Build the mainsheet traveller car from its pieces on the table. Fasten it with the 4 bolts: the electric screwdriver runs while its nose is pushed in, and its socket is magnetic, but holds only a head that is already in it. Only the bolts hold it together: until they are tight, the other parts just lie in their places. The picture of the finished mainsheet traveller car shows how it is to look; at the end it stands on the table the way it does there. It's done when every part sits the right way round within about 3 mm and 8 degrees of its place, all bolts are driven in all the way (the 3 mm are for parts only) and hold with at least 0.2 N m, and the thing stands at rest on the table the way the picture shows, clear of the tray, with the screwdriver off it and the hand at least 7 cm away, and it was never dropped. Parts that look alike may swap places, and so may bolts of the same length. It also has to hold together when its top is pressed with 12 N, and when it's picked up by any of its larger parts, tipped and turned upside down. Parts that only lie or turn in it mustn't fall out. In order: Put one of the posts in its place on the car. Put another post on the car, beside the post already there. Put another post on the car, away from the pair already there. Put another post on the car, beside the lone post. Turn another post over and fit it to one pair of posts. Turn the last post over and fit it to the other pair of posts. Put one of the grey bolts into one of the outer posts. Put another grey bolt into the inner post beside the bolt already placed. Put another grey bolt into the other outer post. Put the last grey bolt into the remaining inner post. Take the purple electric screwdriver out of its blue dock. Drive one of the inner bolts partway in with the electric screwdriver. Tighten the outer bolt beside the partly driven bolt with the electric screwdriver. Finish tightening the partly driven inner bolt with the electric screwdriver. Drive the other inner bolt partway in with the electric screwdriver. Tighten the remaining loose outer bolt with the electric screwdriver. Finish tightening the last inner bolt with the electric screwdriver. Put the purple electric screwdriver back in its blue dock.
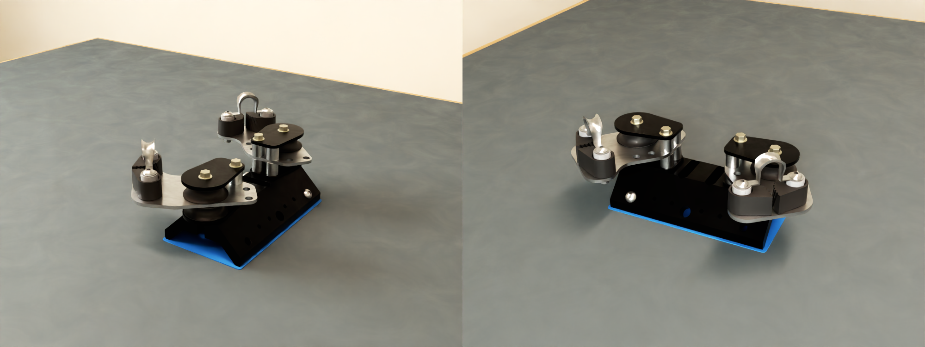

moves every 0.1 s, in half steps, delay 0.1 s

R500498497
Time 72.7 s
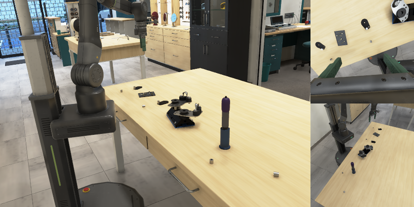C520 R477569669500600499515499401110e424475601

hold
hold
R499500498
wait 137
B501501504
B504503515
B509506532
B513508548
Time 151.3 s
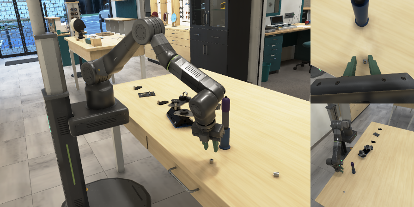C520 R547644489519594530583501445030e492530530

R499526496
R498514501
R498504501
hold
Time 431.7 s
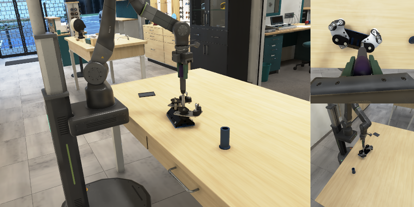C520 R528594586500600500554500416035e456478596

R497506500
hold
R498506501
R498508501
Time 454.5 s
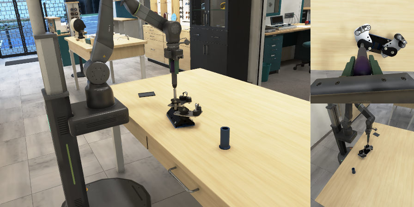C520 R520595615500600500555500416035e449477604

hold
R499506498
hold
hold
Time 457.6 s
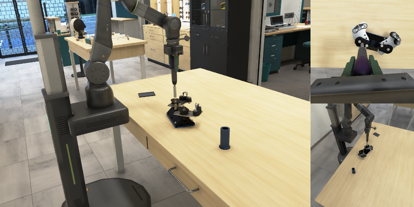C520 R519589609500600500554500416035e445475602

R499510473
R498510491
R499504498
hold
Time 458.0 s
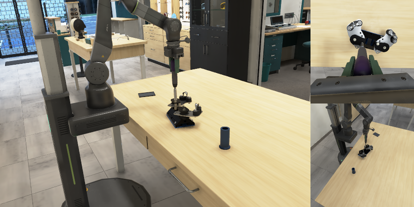C520 R519591604500600500554500416035e446476600

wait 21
R497498500
R494500499
R494502499
R497502500
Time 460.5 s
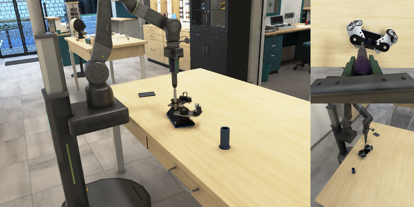C520 R519592604500600500554500416035e446475600

R500502500
R500502500
R499502498
R499504498
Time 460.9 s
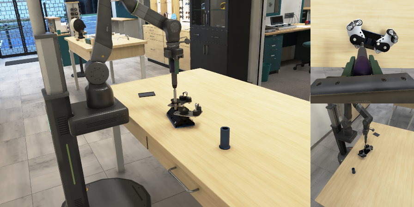C520 R519592604500600500554500416035e447476600

R498504501
R498504501
hold
hold
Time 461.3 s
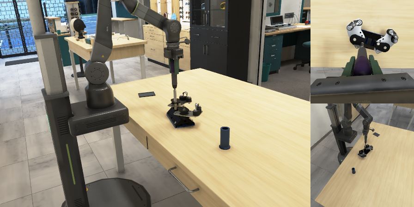C520 R519592604500600500554500416035e447476600

hold
hold
hold
hold
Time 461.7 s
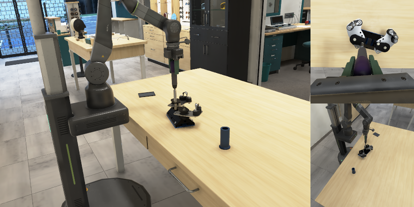C520 R519592604500600500554500416035e447476600

R500504500
hold
hold
hold
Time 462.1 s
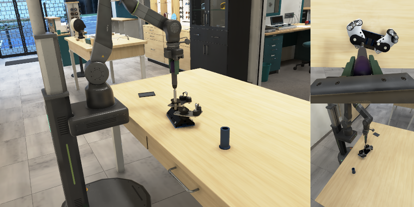C520 R519592604500600500554500416035e447476600

hold
hold
hold
hold
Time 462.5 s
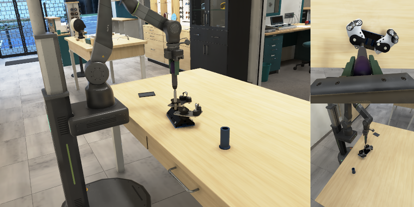C520 R519593604500600500554500416035e448476600

R497502500
R499506498
R500508500
hold
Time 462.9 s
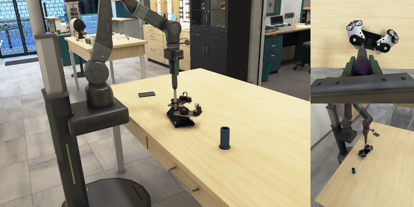C520 R519594604500600500554500416035e448476601

R498506501
R497508500
R497508500
hold
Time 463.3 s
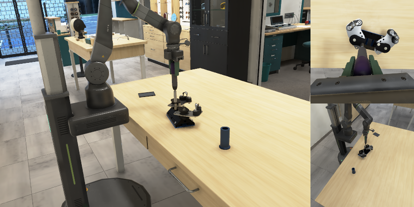C520 R519594604500600500554500416035e448476601

hold
R500506500
R500508500
hold
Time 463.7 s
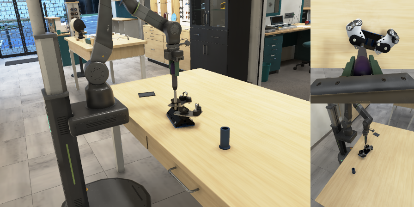C520 R519595604500600500554500416035e449476601

hold
R498506501
R498508501
hold
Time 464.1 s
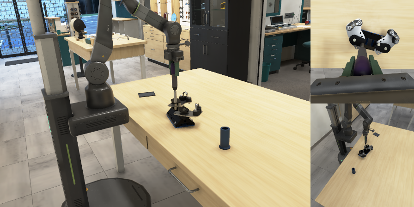C520 R519595604500600500554500416035e449476601

hold
hold
hold
hold
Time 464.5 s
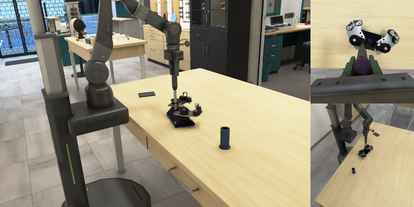C520 R519595604500600500554500416035e449476601

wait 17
R499502498
R499494498
R499480498
R500464497
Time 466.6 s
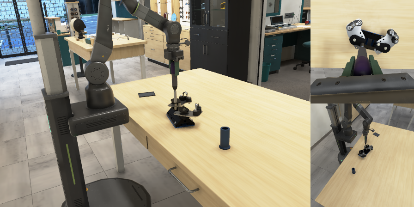C520 R519593604500600500554500416035e447476600

R507448484
R517448461
R528456439
R537464424
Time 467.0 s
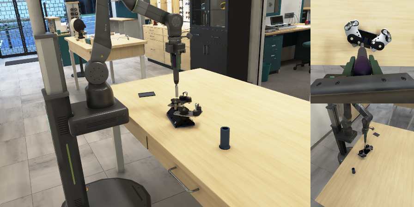C520 R523583596500600500554500416035e445475597

R542472418
R548480416
R549486414
R547488411
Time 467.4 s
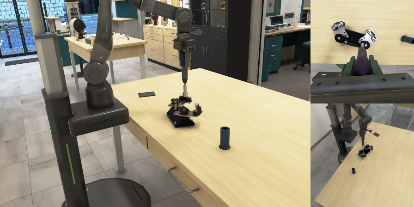C520 R534579577500600500554500416035e453477593

R544488411
R542492412
R544496414
R544498414
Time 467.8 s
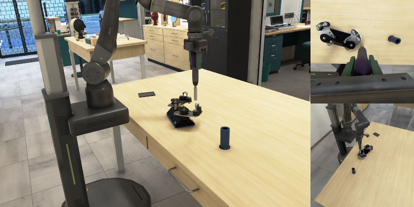C520 R544577558500600500554501416035e464482586

R542500415
R541502413
R544504414
R545506415
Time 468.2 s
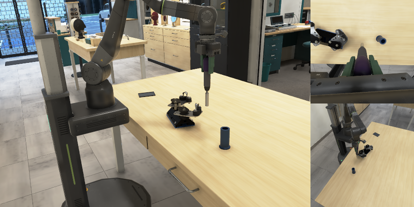C520 R554578538500600500554501416035e476489577

R545512415
R541518416
R534524427
R526528446
